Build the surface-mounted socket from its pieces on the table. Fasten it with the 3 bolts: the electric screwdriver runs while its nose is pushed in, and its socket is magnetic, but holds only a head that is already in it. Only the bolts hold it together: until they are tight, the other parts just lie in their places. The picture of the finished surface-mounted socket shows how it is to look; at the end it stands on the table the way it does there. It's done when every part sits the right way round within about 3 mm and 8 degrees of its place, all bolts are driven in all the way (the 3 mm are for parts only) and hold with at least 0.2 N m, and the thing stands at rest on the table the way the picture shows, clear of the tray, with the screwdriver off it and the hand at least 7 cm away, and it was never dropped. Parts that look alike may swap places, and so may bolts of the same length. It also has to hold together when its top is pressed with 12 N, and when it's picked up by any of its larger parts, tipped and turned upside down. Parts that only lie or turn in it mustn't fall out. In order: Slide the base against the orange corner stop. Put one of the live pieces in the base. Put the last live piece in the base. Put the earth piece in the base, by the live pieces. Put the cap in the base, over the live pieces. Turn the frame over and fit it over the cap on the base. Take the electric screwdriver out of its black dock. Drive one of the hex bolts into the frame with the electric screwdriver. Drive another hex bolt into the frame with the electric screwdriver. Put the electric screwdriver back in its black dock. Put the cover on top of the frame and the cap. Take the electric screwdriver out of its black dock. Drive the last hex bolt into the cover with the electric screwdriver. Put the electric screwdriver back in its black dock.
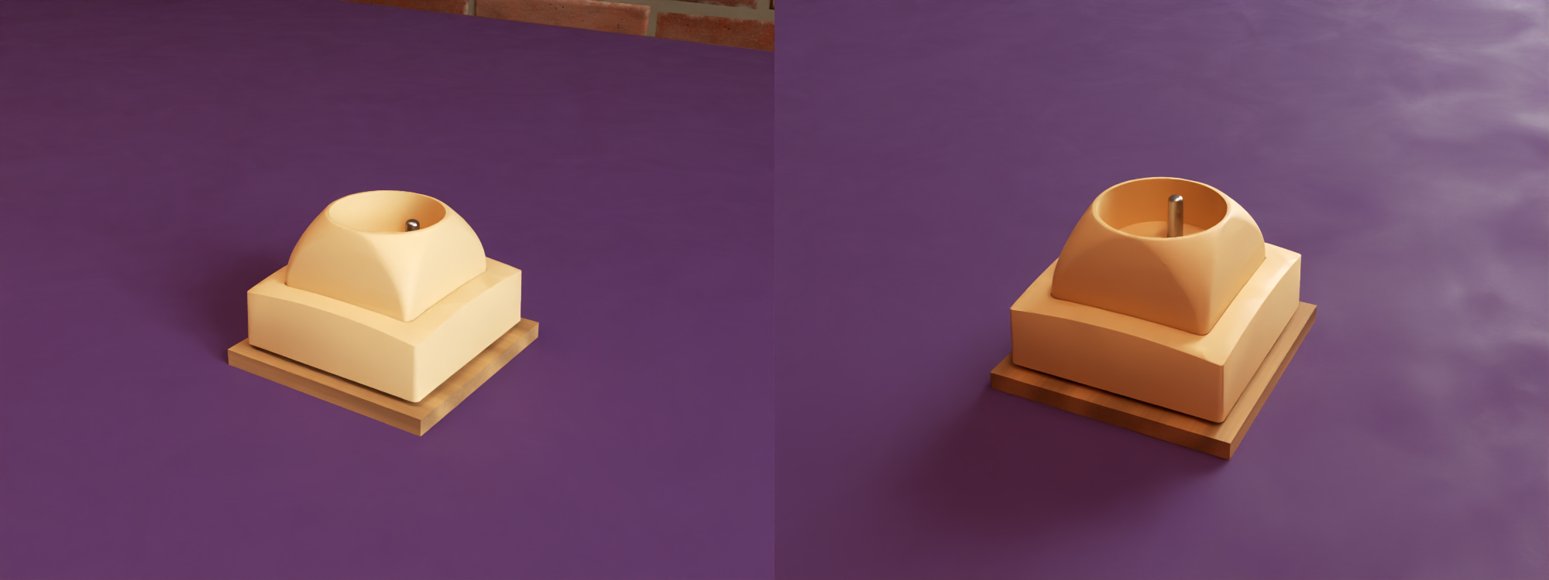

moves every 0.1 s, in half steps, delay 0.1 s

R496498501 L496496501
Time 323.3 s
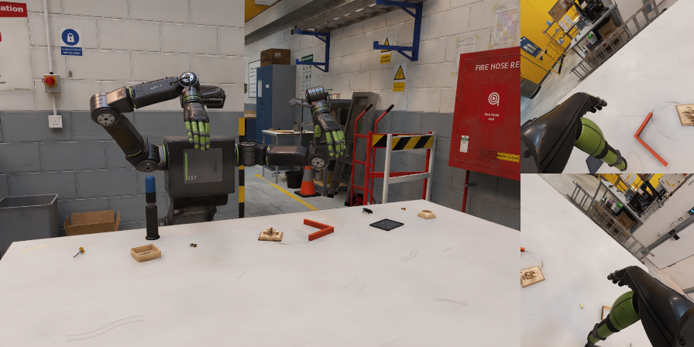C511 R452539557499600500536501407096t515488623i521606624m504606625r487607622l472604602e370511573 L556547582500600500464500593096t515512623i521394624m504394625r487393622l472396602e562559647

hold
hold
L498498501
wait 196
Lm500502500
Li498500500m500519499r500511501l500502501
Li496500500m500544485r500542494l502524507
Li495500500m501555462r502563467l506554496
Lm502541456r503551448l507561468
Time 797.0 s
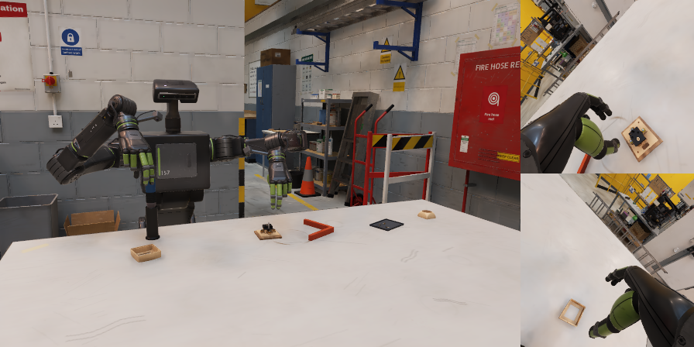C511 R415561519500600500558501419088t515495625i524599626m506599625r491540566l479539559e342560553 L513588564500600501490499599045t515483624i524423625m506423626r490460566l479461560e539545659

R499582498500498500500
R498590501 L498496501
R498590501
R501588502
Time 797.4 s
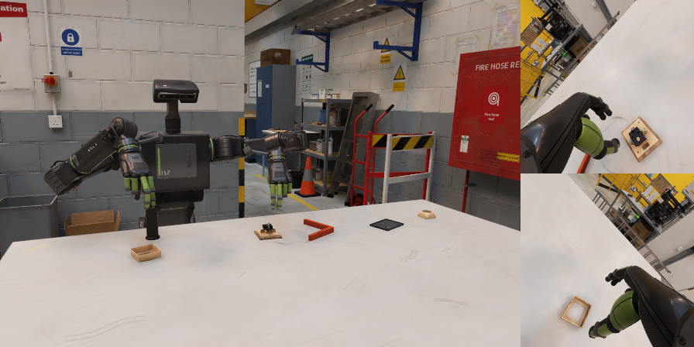C511 R415579518499600501559501419088t515495625i524599626m506599625r491540566l479539559e338572556 L513588564500600501490499599045t515483624i524423625m506423626r490460566l479461560e539545659

R503586501
R500582500
R497576499
R496558500
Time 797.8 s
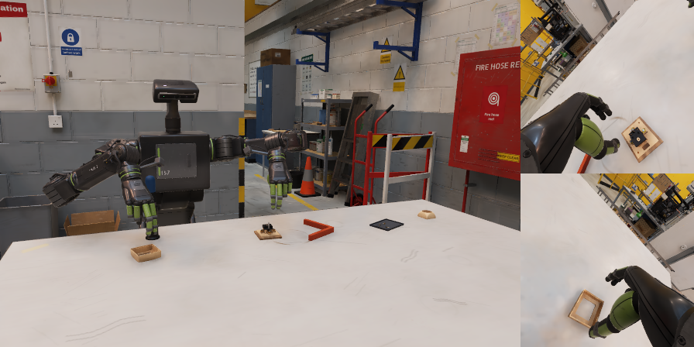C511 R416598518499600501559501419088t515495625i524599626m506599625r491540566l479539559e334581559 L513588564500600501490499599045t515483624i524423625m506423626r490460566l479461560e539545659

R498538501
R501518502
hold
hold
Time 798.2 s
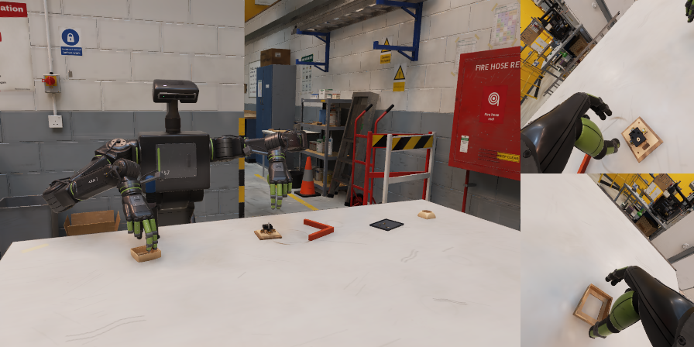C511 R416606517500600501559501419088t515495625i524599626m506599625r491540566l479539559e333584560 L513588564500600501490499599045t515483624i524423625m506423626r490460566l479461560e539545659

R498498501
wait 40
R499498503
R497504503e494496500
R496510506
R496518506
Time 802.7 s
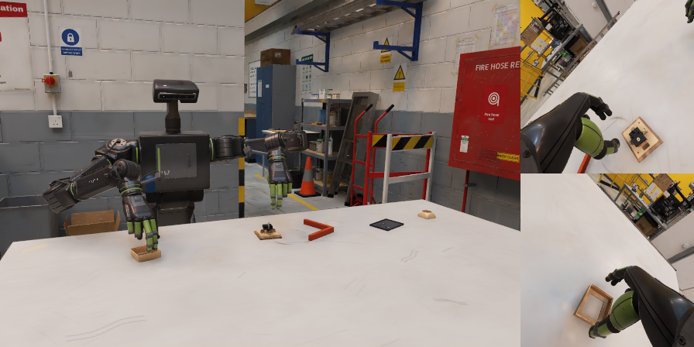C511 R415606518500600501559501419088t515495625i524599626m506599625r491540566l479539559e332583561 L513588564500600501490499599045t515483624i524423625m506423626r490460566l479461560e539545659

R496526506498500501500
R496526506
R497522503
R498514501
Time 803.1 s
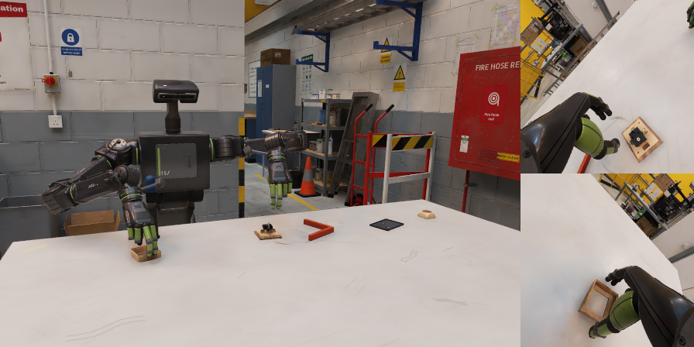C511 R415612519499600500559500419088t515495625i524599626m506599625r491540566l479539559e331586562 L513588564500600501490499599045t515483624i524423625m506423626r490460566l479461560e539545659

R498508501
hold
hold
hold
